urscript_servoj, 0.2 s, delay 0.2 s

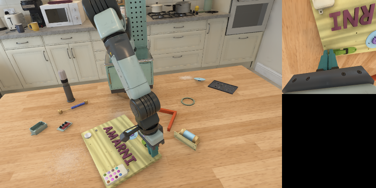R joints 9 63 22 90 -27 32 -91, 522 38 39, -1 9 -100, -91 -42 -3, 6. Camera 945 -31 575, -84 8 -54, 13 99 -7
servoj([0.1656, 1.1034, 0.3766, 1.5742, -0.4666, 0.5574, -1.5858])
rq_move(239)

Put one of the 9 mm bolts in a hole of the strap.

servoj([0.1624, 1.1193, 0.3719, 1.5642, -0.4701, 0.5500, -1.5852])
rq_move(254)
